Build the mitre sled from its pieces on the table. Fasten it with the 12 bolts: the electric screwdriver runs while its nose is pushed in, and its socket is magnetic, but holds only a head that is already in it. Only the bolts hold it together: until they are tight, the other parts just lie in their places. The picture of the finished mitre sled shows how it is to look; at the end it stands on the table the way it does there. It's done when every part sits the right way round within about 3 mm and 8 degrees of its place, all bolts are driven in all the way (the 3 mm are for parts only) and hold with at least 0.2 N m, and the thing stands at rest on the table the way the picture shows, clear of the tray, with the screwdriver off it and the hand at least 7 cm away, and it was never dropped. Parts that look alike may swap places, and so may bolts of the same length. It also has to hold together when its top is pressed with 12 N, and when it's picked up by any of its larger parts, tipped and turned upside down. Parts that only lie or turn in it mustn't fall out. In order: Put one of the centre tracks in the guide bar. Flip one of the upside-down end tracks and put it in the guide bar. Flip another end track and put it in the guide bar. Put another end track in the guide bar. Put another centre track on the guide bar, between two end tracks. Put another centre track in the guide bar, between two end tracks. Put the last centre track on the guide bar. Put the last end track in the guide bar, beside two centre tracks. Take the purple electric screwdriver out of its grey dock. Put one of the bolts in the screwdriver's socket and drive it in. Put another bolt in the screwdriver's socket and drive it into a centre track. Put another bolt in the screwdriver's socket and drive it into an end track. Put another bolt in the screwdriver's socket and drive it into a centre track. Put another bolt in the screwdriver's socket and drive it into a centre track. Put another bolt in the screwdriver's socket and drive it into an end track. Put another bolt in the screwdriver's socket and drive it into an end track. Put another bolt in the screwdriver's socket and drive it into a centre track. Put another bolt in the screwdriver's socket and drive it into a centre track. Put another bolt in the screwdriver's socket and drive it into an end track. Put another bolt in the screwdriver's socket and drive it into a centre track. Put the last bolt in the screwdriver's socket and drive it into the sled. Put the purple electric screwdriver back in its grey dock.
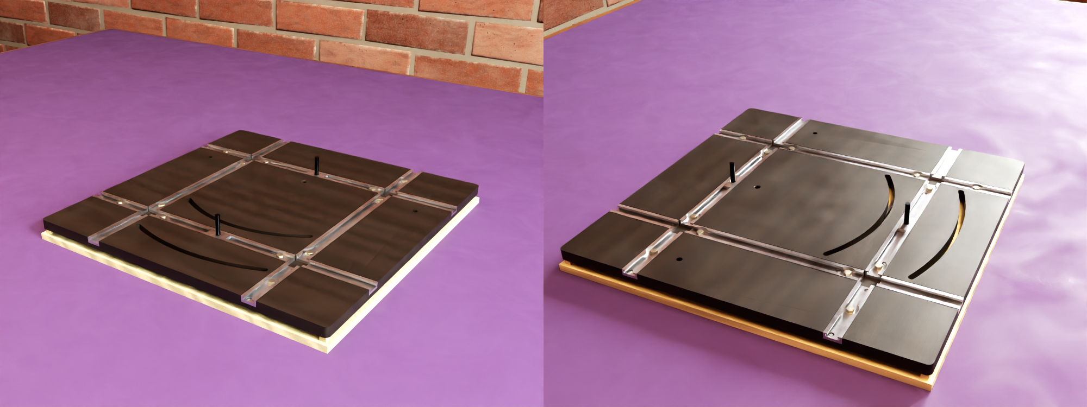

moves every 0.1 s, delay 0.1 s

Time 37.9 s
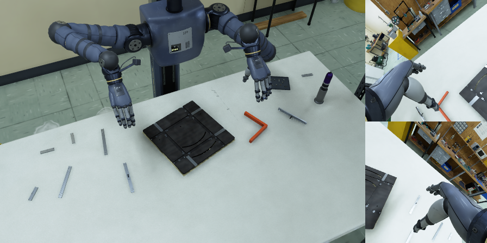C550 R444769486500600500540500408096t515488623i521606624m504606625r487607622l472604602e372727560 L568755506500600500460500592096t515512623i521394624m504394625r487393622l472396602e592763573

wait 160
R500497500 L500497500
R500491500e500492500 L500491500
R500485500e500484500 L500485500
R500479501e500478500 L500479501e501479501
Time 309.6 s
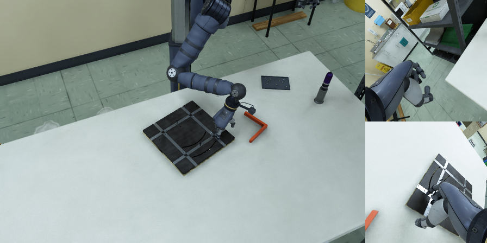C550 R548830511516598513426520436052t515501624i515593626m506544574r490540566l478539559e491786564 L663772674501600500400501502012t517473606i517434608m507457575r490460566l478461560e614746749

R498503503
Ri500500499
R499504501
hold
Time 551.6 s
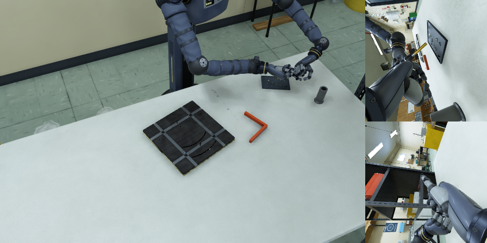C550 R636792585589464529541533415000t566595580i522535567m505530559r489527555l472541572e516776566 L653823588500550414600500500001t517465606i518441608m506457574r490460566l479460559e637770689

L500499501500500500500
hold
hold
L500500500
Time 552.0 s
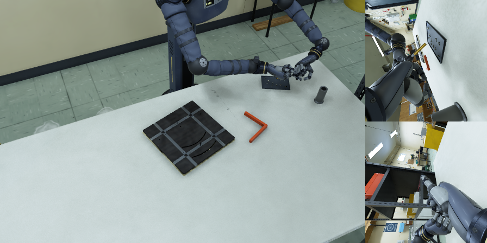C550 R636791585589464529541533415000t566595580i522535567m505530559r489527555l472541572e516776566 L653822589500550413600500500001t517465606i518441608m506457574r490460566l479460559e637770689

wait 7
L498499502
L494496506
L489491513
L481486522
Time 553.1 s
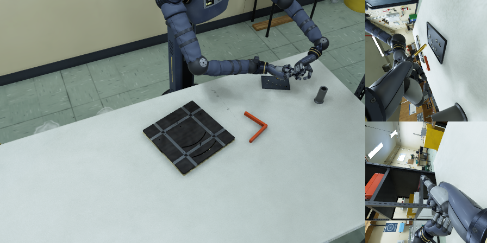C550 R636791585589464529541533415000t566595580i522535567m505530559r489527555l472541572e516776566 L652821590500550413600500500001t517465606i518441608m506457574r490460566l479460559e637769694

L475483528
L470483529
L467486524
L467492513
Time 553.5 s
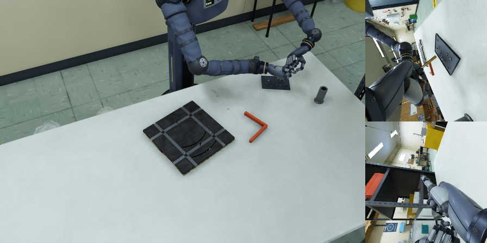C550 R636791585588464529542533415000t566595580i522535567m505530559r489527555l472541572e516776566 L640815602500550414600500500001t517465606i518441608m506457574r490460566l479460559e637764712

L469498503
L471501498
L476502498
L483501498
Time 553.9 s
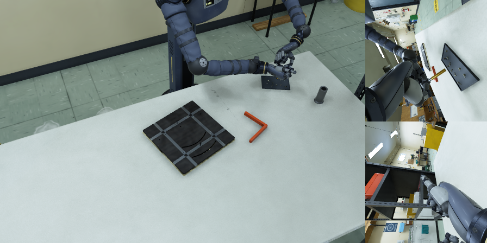C550 R636791585589464529541533415000t566595580i522535567m505530559r489527555l472541572e516776566 L627814603500550413600500500001t517465606i518441608m506457574r490460566l479460559e636764716

L489501499
L495500500
hold
hold
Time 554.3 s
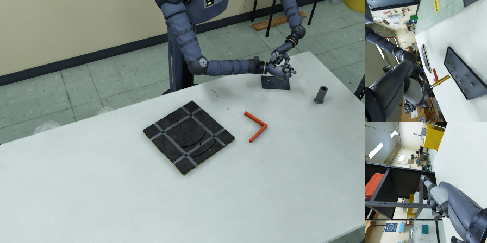C550 R636791585589464529541533415000t566595580i522535567m505530559r489527555l472541572e516776566 L623814603500550413600500500001t517465606i518441608m506457574r490460566l479460559e636764716

hold
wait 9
R499498499 L499499501
R499495497 L499497504
R497491494 L500496506501499500500
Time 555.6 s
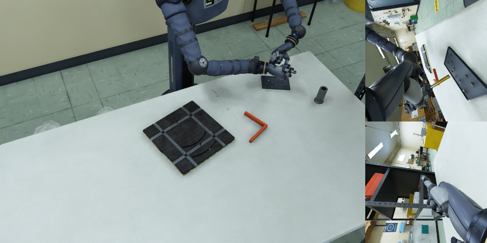C550 R636791584589464529541533415000t566595580i522535567m505530559r489527555l472541572e516776566 L623813603500550413600500500001t517465606i518441608m506457574r490460566l479460559e636763717

R491486491498500500500e492491485 L501495506503496500500
R482483487495500501500 L503495504505493500500
R470483484491500501500 L504496499507489501500
R459485484488501501500e463487476 L504498494509486501500
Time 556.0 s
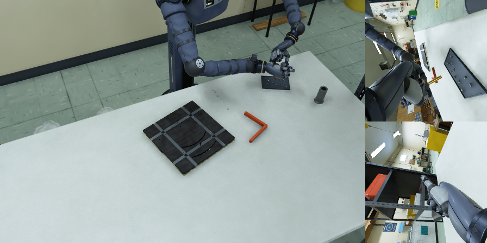C550 R629784579589467531541527413000t566595580i522535567m505530559r489527555l472541572e508772558 L625812605508556418599501510001t517465606i518441608m506457574r490460566l479460559e637759719

R452486485486501501500 L505499492510485502500
R450485486485501501500 L506500492511485503500
R451486486485501501500e455481481 L506501493511486503500
R452487486486500500500 L506501492511486504500
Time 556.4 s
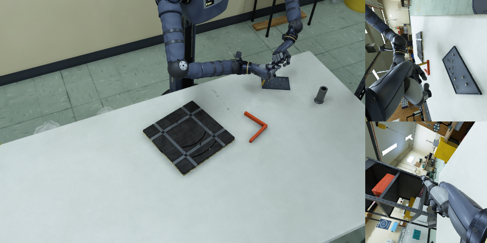C550 R608779573590476536539509408000t566595580i522535567m505530559r489527555l472541572e489765548 L628813602523569431595501532001t517465606i518441608m506457574r490460566l479460559e641755716

R452490485486500500500 L506501491512487505500
R451493485486500500500e454479492 L506501491512487505500
R452494487486500500500i500500497 L507502491512487506500
R459495490488500500500 L508502490512487508500
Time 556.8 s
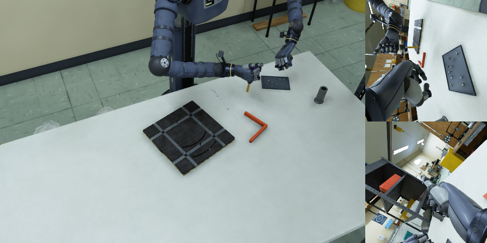C550 R587776566591484539538490408000t566595580i522535567m505530559r489527555l472541572e469756544 L631814598528581449587501550001t517465606i518441608m506457574r490460566l479460559e644753709

R471496494491499500500 L509502491513488508500
R483498497495499500500 L508503492513489508500
Ri500500497 L508504491512489509500
R499499500499500500500 L509504491511490510500
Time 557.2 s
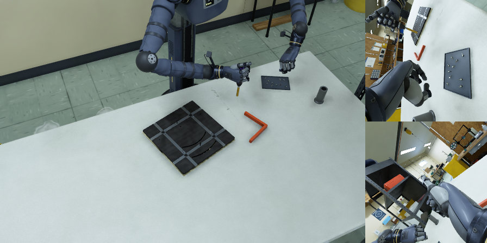C550 R578775564590487541538482409000t566595580i522535567m505530559r489527555l472541572e461752545 L635816595524592470577501564001t517465606i518441608m506457574r490460566l479460559e645754700

L509504491511490511500
L509504491512491511500
L509505491512491511500
L508506492510492511500
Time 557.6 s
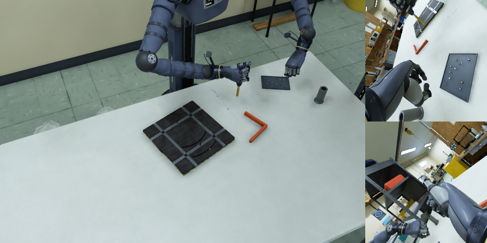C550 R578774564590487541538482409000t566595580i522535567m505530559r489527555l472541572e461752545 L639818592511599490567501575001t517465606i518441608m506457574r490460566l479460559e645755690

L507508494508494510500
L505508496506495507500
L503507498504497504500
L501506499
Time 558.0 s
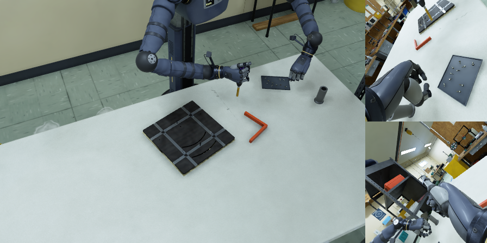C550 R578775564590487541538482409000t566595580i522535567m505530559r489527555l472541572e461752545 L641822590499600500561501579001t517465606i518441608m506457574r490460566l479460559e644757683

hold
hold
hold
hold
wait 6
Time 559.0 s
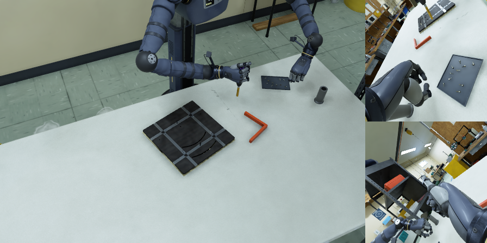C550 R578775564590487541538482409000t566595580i522535567m505530559r489527555l472541572e461752545 L641822590499600500561501579001t517465606i518441608m506457574r490460566l479460559e644757683

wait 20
L498501501500501500500t500499500
L495504503500503500500
L488509506500507500500
L480514510500511500500
L475517513500514500500
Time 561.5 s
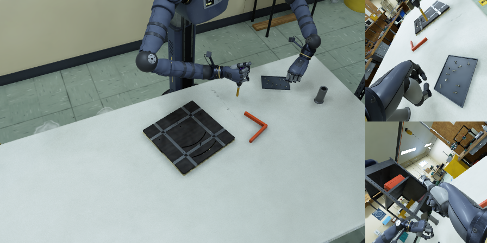C550 R578775564590487541538482409000t566595580i522535567m505530559r489527555l472541572e461752545 L636826593499600500568501573000t517464606i518441608m506457574r490460566l479460559e643759683

L473518514500516500500
L475518513500515500500
L479519512500512500500
L484516508500508500500
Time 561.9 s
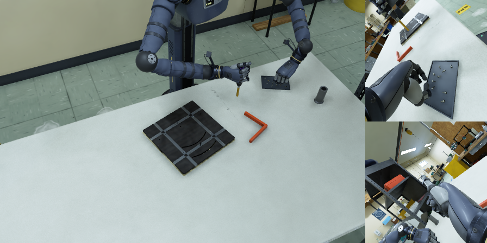C550 R578775564590487541538482409000t566595580i522535567m505530559r489527555l472541572e461752545 L625834598500600500582500557000t517464606i518441608m506457574r490460566l479460559e641763684

L491511504500504500500
L497506501
L500502500500501500500
hold
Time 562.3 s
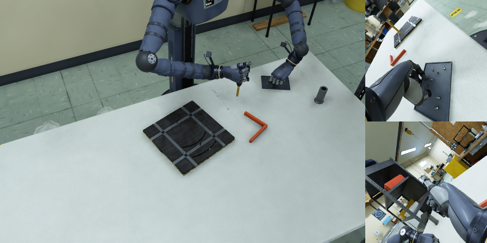C550 R578775564590487541538482409000t566595580i522535567m505530559r489527555l472541572e461752545 L623838599500600500585500553000t517464606i518441608m506457574r490460566l479460559e640764683

hold
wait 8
L498500502
L497501504
L494503506
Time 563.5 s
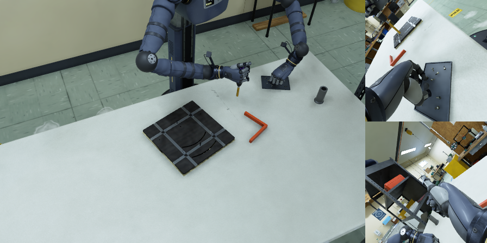C550 R578775564590487541538482409000t566595580i522535567m505530559r489527555l472541572e461752545 L622838599500600500585500553000t517464606i518441608m506457574r490460566l479460559e640764684

L492505507
L493506507
L496506505
L498505502
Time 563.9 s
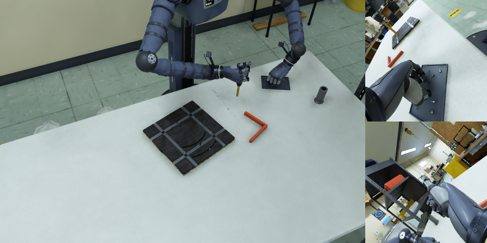C550 R578775564590487541538482409000t566595580i522535567m505530559r489527555l472541572e461752545 L620840602500600500585500553000t517464606i518441608m506457574r490460566l479460559e640765686

L499504501
hold
hold
Lt500497500i500505500
hold
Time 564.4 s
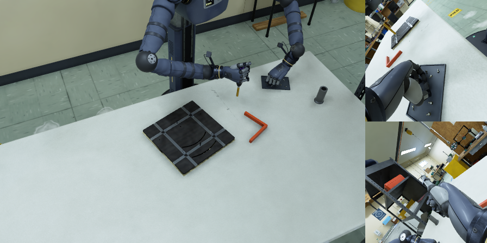C550 R578775564590487541538482409000t566595580i522535567m505530559r489527555l472541572e461752545 L619841602500600500585500553000t517464606i518442608m506457574r490460566l479460559e640766686

Lt500497500
Lt500497500i500504500
Lt500497500
L501501500500499500500t500496500i500503500
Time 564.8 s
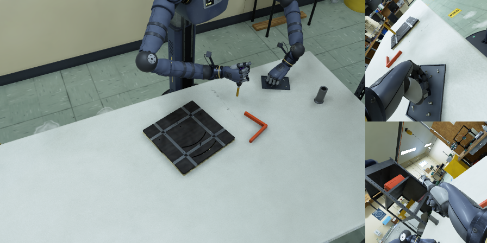C550 R578775564590487541538482409000t566595580i522535567m505530559r489527555l472541572e461752545 L619841602500600500585500553000t517460607i519447608m506457574r490460566l479460559e640766686

L501501500t500500499i500501499
L501501500500500500500t501498497i501503497m500500497r500500498l500500498
Li501504497r500500497
Lt501497498m500500497l501500497
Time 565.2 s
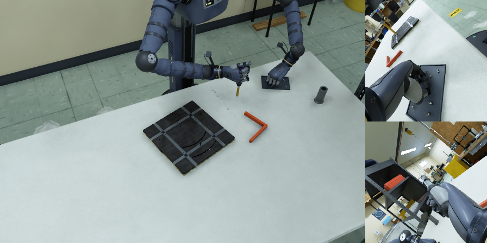C550 R578775564590487541538482409000t566595580i522535567m505530559r489527555l472541572e461752545 L619841602499600500584501553000t518460606i519447607m506457573r490460565l479460558e640766686

Lt500497499i500504499m500500497r500500497
L500494501i500503499m500500497r500500497l501500498
L500489501m500500497l500500498
L500491500t500497499m500500497r500499498
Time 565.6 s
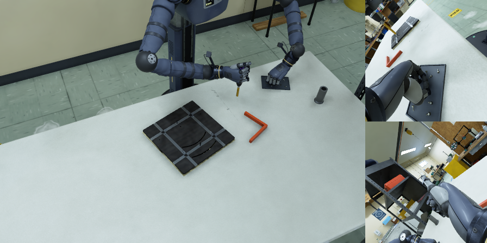C550 R578775564590487541538482409000t566595580i522535567m505530559r489527555l472541572e461752545 L619839602499600500585500553000t518460606i519447608m506456569r490460561l479460556e640765687

L500496500l500499499
Lt500498499l500499499
hold
Lm500500501
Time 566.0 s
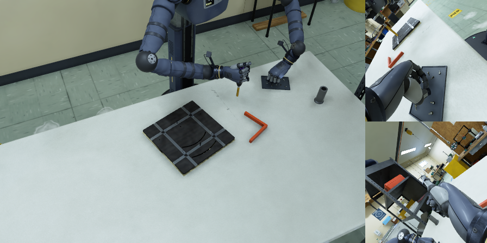C550 R578775564590487541538482409000t566595580i522535567m505530559r489527555l472541572e461752545 L619838602499600500585500553000t518460606i519447608m506456566r490459560l479459554e640764687

hold
Ll500500501
hold
L500499501499501500500r500500501
L500498501498502500500
L501496501495504500500
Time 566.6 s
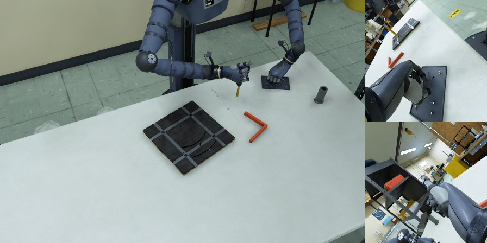C550 R578775564590487541538482409000t566595580i522535567m505530559r489527555l472541572e461752545 L619838603499600499585501552000t518460606i519447608m507456567r490459560l479459555e641764687

L501493502491507500500m500500501
L501492503488509501500
L501493503487510501500
R502500501 L502494503486510500500
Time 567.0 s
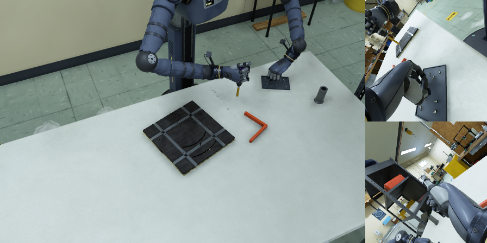C550 R578775564590487541538482409000t566595580i522535567m505530559r489527555l472541572e461752545 L620834603498598483591509540000t518460606i519447608m507457568r490459561l479459555e640764692

R507500502502500501500 L502496503486510499500
R516500504505499501500e516504497 L503497503486510499500
R530502508508499500500 L503497503486509499500
R542504511511499500500 L503498503485508499500
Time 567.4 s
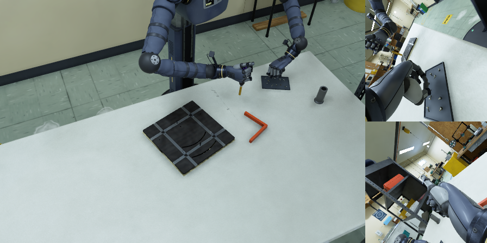C550 R585775566590484541539488409000t566595580i522535567m505530559r489527555l472541572e468755544 L621832603496593463596514524000t518460606i519447608m507457568r490459561l479459555e639766698

R548506514514499500500e545519504 L503500503484508498500
R549506515514499500500 L502501503484507497500
R549508515514499501500 L502501503484506497500
R549510514514499501500e547517513 L502502503484505497500
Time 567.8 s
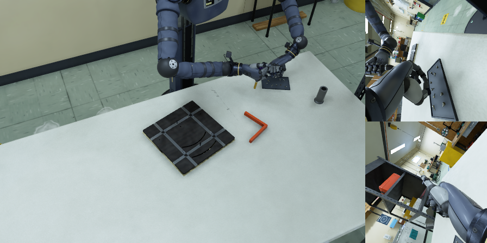C550 R607778572589475538541507409000t566595580i522535567m505530559r489527555l472541572e487764548 L622832604494581442598515510000t518460606i519447608m507457568r490459561l479459555e637768703

R549511514515499501500 L502503503484504496500
R549512513514500501500e546514519 L502504503484503496500t500498500
R547513514514500501500 L501505503484502495500
R541513513512500501500i500500497 L501506502485502494500
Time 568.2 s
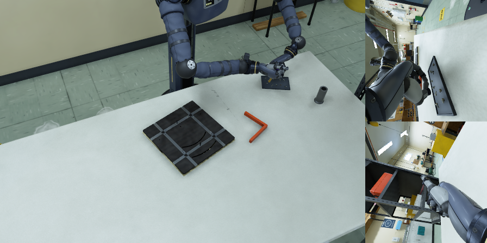C550 R628783578588467533543526413000t566595580i522535567m505530559r489527555l472541572e507771556 L623833604495566425599510503000t518460606i519447608m507457568r490459561l479459555e633772709

R530515512509500501500e529508521 L501506502485502493500
R517515509505501501500 L501505501488501494500
R507515509502501501500 L500503501492500496500
R501514509 L499501500495500497500
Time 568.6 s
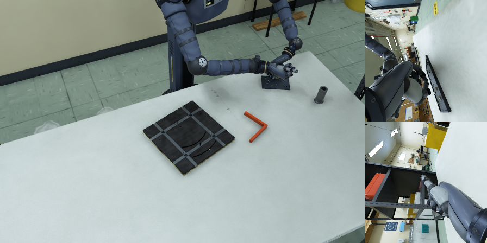C550 R637789583588464530542533416000t566595580i522534567m505530559r489527555l472541572e516774564 L624835604499552414600502500000t518460607i519447608m507457568r490459561l479459555e629775712

R499509506 L499501501t500499499
R499504503 L500500500
hold
hold
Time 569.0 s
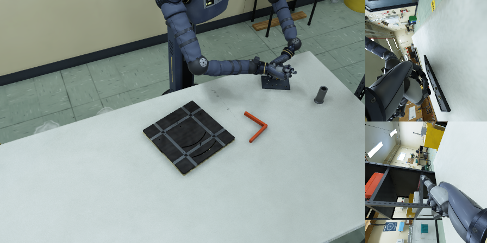C550 R637792585589464530542534416000t566595580i522534567m505530559r489527555l472541572e516776566 L623835605500550414600500500000t518460606i519448608m507457568r490459561l479459555e628775712

hold
hold
hold
R500500500
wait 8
Lt500497499i501504497
L500499500t500495498i501506496m500499498r499499498l500500498
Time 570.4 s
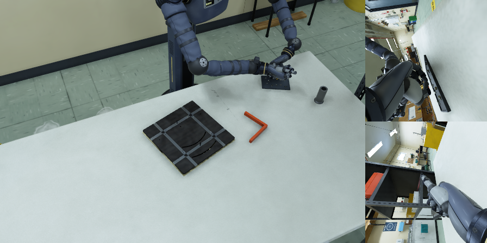C550 R637792585589464530542534416000t566595580i522534567m505530559r489527555l472541572e516776566 L623835605500550414600500500000t518460606i519448608m507457568r490459561l479459555e628775712

L500499499m500500497r500500497
L501498497m500500497r500499497
L501498496m500500497r500499498l500499498
L501498496m500499498r500499498
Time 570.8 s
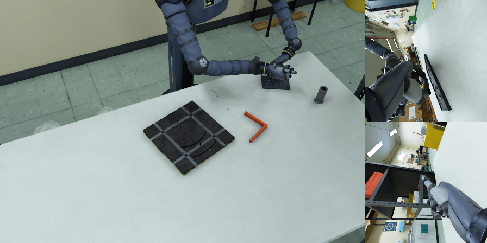C550 R637792585589464530542534416000t566595580i522534567m505530559r489527555l472541572e516776566 L624834603500550414600500500000t517460606i519448608m507456565r490458558l478459553e629775711

L500498497
Lm500499499r500499499l500500499
L499499498
L500499497
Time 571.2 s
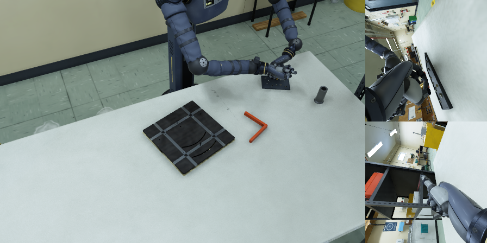C550 R637792585589464530542533416000t566595580i522534567m505530559r489527555l472541572e516776566 L624834603500550414600500500000t518460606i519448608m507455563r490457556l478458551e629776710

R499500501501500500500 L500499497
L500500498
L500500498
L500500498
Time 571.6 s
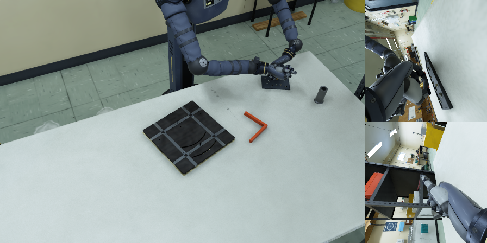C550 R636792585588464530542534416000t566595580i522534567m505530559r489527555l472541572e516776566 L624834602500550414600500500000t517460606i519447608m507455563r490457556l478459551e629776710

hold
Ri500500497
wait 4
L500500499
L500500498
